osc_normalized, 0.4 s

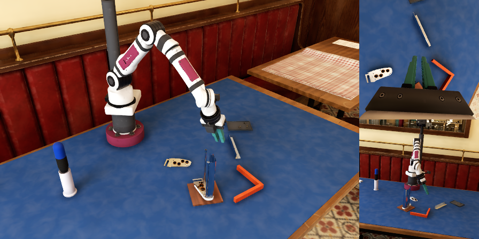R 417 -157 122, 26 36 -90, 92 -37 13, 12. Camera 354 -1134 804, -8 85 -52, 100 9 0

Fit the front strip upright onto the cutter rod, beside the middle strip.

[0.165, 0.186, -0.112, -0.250, 0.188, 0.304, 0.70]
